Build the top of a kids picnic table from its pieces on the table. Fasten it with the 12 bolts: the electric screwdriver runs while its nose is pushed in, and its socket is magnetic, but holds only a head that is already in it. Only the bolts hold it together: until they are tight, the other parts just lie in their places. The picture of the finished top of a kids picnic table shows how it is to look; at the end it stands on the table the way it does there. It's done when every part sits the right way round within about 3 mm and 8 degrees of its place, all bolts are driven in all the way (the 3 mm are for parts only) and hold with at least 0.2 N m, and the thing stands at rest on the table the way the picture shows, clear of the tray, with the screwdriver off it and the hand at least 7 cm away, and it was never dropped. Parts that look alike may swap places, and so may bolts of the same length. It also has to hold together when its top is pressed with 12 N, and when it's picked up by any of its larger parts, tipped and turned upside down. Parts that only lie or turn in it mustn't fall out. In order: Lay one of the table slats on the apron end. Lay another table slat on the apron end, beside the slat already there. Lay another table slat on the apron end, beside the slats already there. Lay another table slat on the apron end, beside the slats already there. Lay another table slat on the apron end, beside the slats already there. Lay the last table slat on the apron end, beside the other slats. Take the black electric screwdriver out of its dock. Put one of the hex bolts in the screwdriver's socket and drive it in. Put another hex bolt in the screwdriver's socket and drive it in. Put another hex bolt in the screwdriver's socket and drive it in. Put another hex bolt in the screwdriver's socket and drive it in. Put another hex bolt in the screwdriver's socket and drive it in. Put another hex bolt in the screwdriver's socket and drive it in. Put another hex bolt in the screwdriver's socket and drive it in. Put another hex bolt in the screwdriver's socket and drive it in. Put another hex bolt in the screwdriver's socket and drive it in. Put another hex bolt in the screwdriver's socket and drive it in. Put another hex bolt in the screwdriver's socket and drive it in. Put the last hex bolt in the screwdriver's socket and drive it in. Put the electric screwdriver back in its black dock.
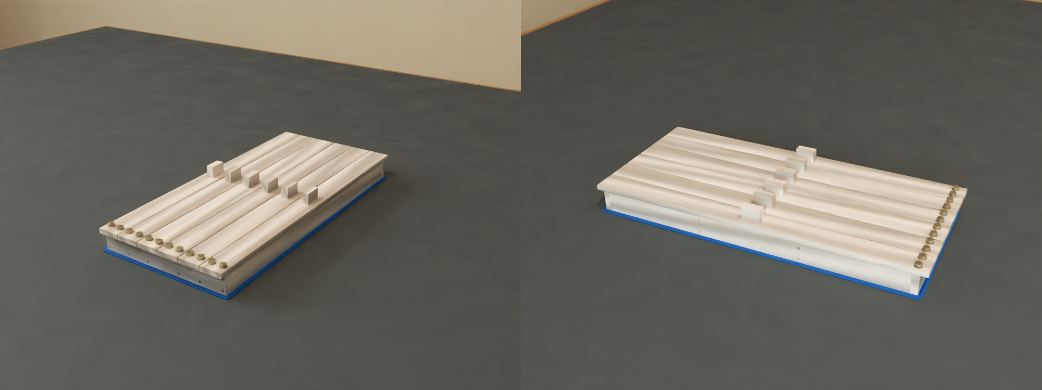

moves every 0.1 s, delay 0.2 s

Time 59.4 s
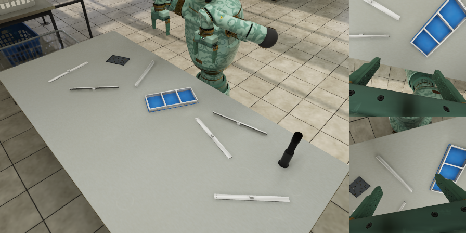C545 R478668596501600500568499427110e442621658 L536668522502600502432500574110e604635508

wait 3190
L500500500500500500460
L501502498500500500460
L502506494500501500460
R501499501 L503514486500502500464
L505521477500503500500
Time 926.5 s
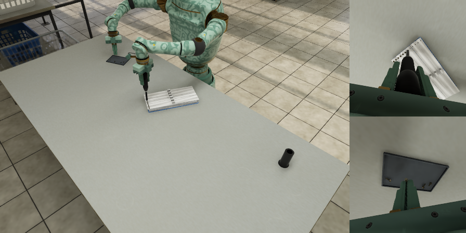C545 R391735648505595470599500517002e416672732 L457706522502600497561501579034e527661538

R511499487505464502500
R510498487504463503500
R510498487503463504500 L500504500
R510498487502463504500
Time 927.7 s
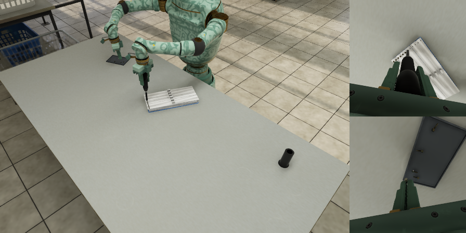C545 R403733630509600502471500596002e406669699 L457707522502600497561501579034e527661538

R509497483496462503500
R509498483496463503500
R509498483496463503500 L500504500
R509498483495464503500
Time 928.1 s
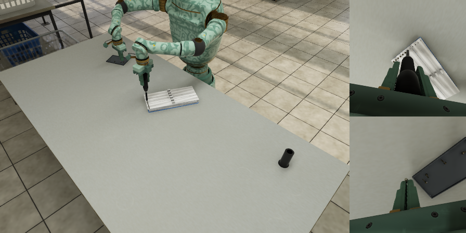C545 R407732624503600502429501570002e406666694 L457707522502600497561501579034e527662538

R510498479492466502500
R512498475488468502500 L501504501
R516497470483470501500
R519496466479472499500
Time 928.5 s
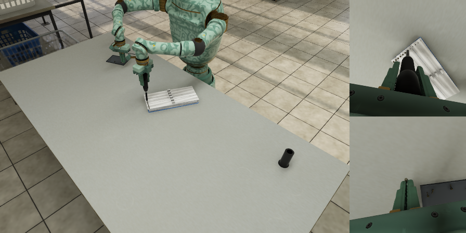C545 R410732616499600494403500524002e406664690 L457707522502600498561500579034e527662538

R521495463476474497500
R522494462475475494500
R523493462475475492500
R524492462476476490500
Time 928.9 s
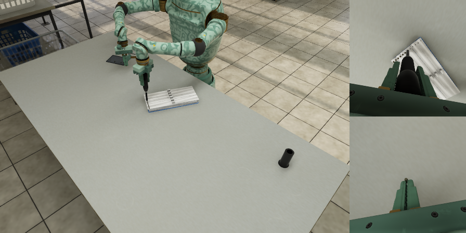C545 R418730602507594468402501481002e406669690 L458707522502600497561501579034e528662538

R525491463477475487500
R525491465478475485500
R523492469481477485500
R521493473484480486500
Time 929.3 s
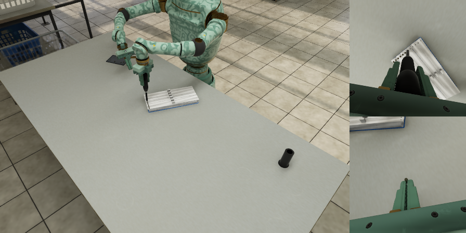C545 R429727584540573445419501442002e409682684 L457707522502600497561501579034e528662538

R516494481488485489500 L500503500
R511496488492491493500
R505498494496496496500
hold
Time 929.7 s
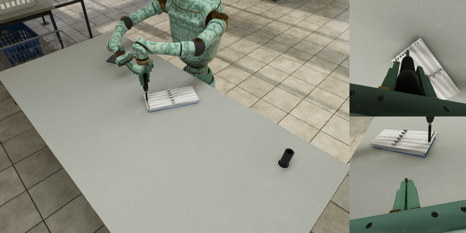C545 R437724574565553445436500423002e414688675 L457707522502600497561501579034e527662538

hold
hold
hold
hold
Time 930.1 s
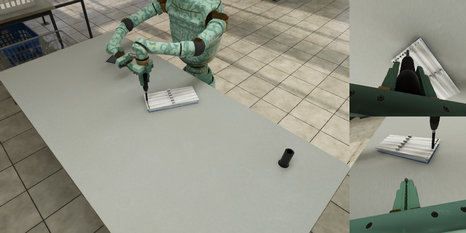C545 R438723572568549446438499421002e415689672 L457707522502600497561501579034e527662538

hold
R500500500500499500500
hold
hold
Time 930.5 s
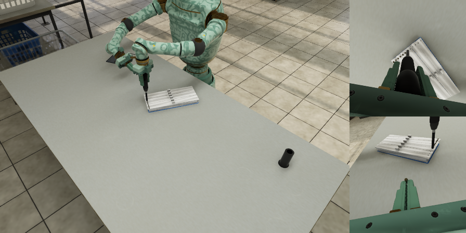C545 R438724572568549446438499421002e415689672 L457707522502600497561501579034e527662538

L501501500500499500500
L501499501500497500500
L501497500500497500500
L501497500500497500500
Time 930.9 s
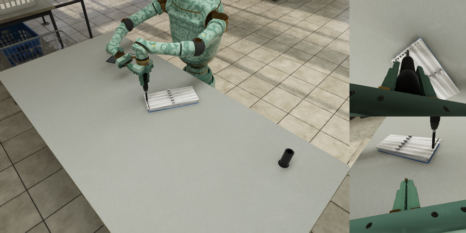C545 R438724572569549446439499421002e415689672 L457707522502600497560501580034e527661538

L501496500
L500495501
L500493501
L500491501
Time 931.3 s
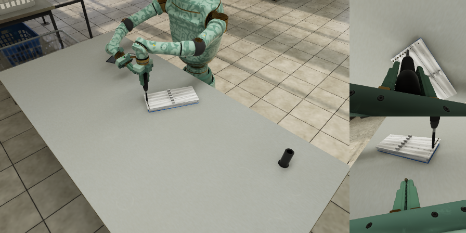C545 R438724572569549447439499421002e415689672 L457706522502600498557500582034e528661538

L500490500
L500488500
L500485501
L500484501
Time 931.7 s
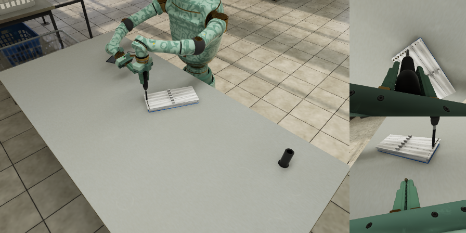C545 R438724572569549447439499421002e415689672 L457703522502600497558501582034e527659538

L501488500
hold
hold
L500499501
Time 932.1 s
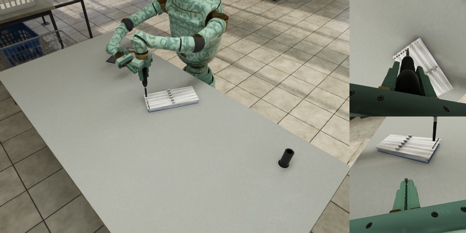C545 R438724572569549447439499421002e415689672 L457698522502600497558501582034e527656539

hold
hold
hold
hold
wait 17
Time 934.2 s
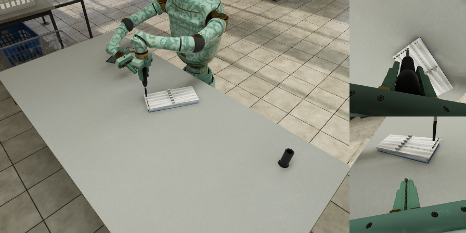C545 R438724572569549447439499421002e415689672 L457698522502600497558501582034e526656539

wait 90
L500496502
L500494504
L497490512500503500500
L494487520500505500500
L490485529500507500500
L488485535500509500500
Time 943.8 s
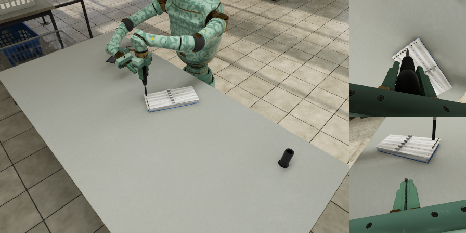C545 R438724572569549447439499421002e415689672 L457696524502600497559501581034e526655539

L485485540501510500500
L484485543501511500500
L484485542500511500500
L485485540500510500500
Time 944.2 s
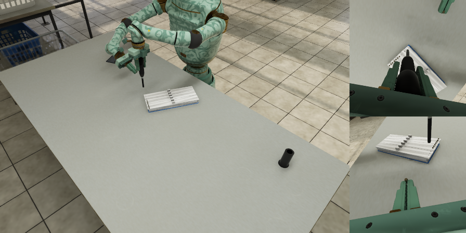C545 R438724572569549447439499421002e415689672 L451691538502600498568500573034e522652542

L485485541500510500500
L485486542500511500500
L486488539500511500500
L488492534500509500500
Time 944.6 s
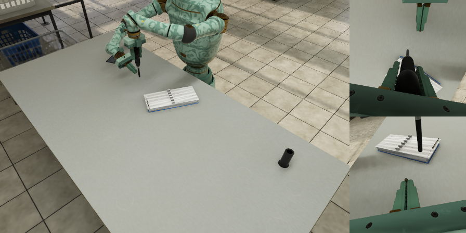C545 R438724572569549447439499421002e415689672 L444684558502600497580500560034e512646551

L491496526500506501500
L495499517500504501500
L498502509
L500502503500501500500
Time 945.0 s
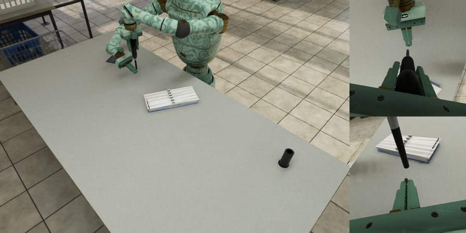C545 R438724572569549447439499421002e415689672 L439682570502600497586500550034e508645556

L501501501
hold
hold
hold
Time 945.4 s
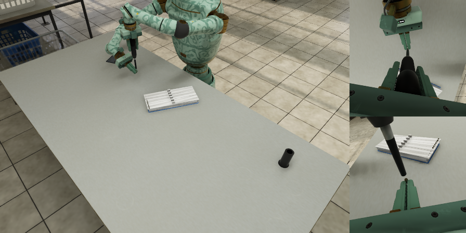C545 R438724572569549447439499421002e415689672 L439683573501600497588501548034e507646557

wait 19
L500501501
L500503500
L500505500
L500505501
R501498501 L500503501
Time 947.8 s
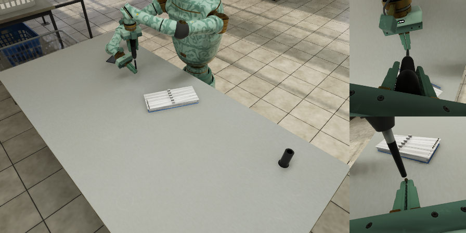C545 R438724572569549447439499421002e415689672 L439684573501600497587500548034e507646556

L500502501
hold
L501500500
L501500500
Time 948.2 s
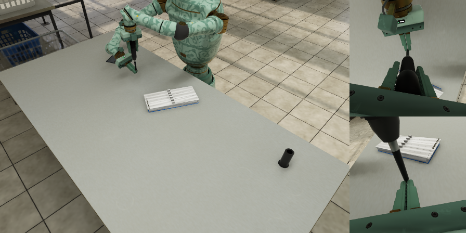C545 R438723572569549447439499421002e415689672 L438686573501600497587500548034e507648556

L501501500
L501501500
L501501500
R500498500
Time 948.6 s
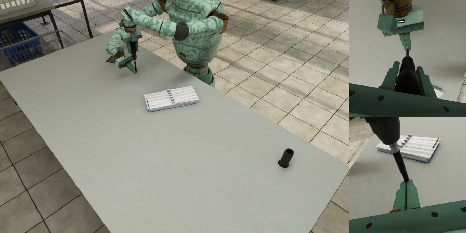C545 R438724572569549447439499421002e415689672 L438687573501600497588500548034e507648556

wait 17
L501500501
L501498501
hold
L501498501
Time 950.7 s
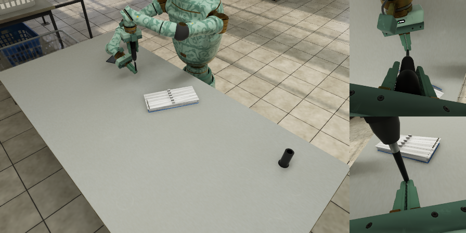C545 R438724572569549447439499421002e415689672 L438687572501600497587501548034e507648556

hold
L501499501
L501500501
hold
L501500500
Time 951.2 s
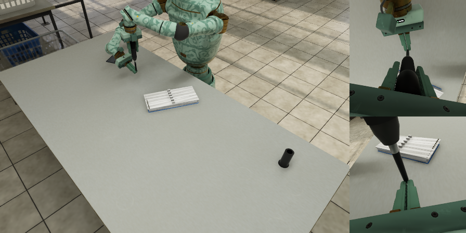C545 R438723572569549447439499421002e415689672 L438687573501600497587501548034e507648556

L501500501
hold
hold
hold
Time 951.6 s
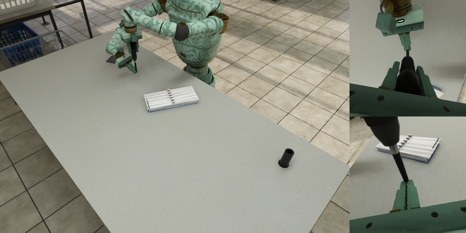C545 R438724572569549447439499421002e415689672 L439688573501600497587501548034e507649556

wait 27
R501499500500500500515
R501499500500500500507
hold
hold
R500499501
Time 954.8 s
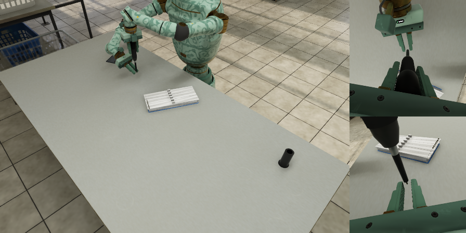C545 R438724572569549447439499421007e415689672 L439688573501600497587501548034e507649556

R499498502 L501497500
R497496504 L501495499
R493495508501502502500 L503494495
R488495513504505504500 L506495488
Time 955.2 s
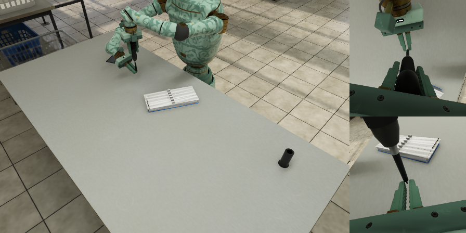C545 R437723573569549447439499421008e415688672 L439687572501600497587500548034e507648556

R484498518508510508500 L511498477
R481502522512514512500 L515502468
R479507527516518514500 L516506461
R478510530519521516500 L516509457
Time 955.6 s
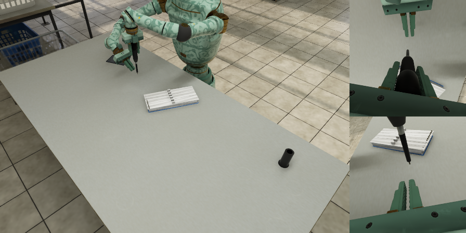C545 R432722579558559444431500428008e412685679 L442687565501600497588501548034e510648553

R478510533521522515500 L517509456e518515483
R479509534523522514500 L518509457
R479509535525523512500 L518510456
R480508535526523510500 L518510457
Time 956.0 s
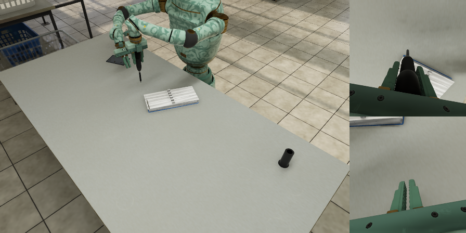C545 R422727592527583452412500452008e407675689 L448691547501600497588500548034e517653545

R480508536526523507500 L517511463
R481508537527522505500 L514512470
R483507538528522503500 L509512480
R485506539528522501500 L505512489
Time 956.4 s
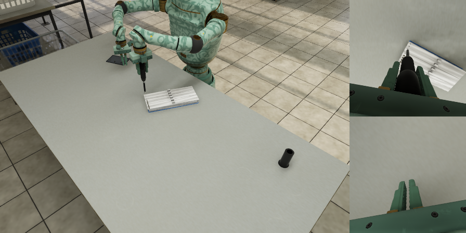C545 R413731607504598481401501484008e406666689 L455696530501600497587500548034e524658540

R486505539528523498500 L501509496
R487504538527523496500 L500505500
R489504537527522494500 L500501501
R491504534525520493500
